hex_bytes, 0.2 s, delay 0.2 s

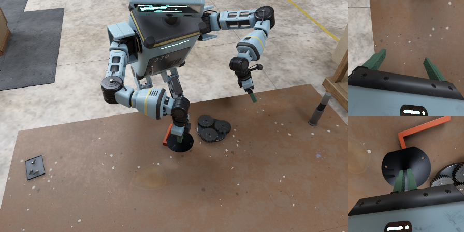R 21 993 784, 0 100 -1, 35 1 94, 8. L 419 964 1075, 51 86 -4, -7 -1 -100, 101. Base. Camera 1078, -1 73 69, 100 1 0

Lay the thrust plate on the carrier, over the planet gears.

6979CA7ED7FE8066B0FFF800800800800800800145800800800
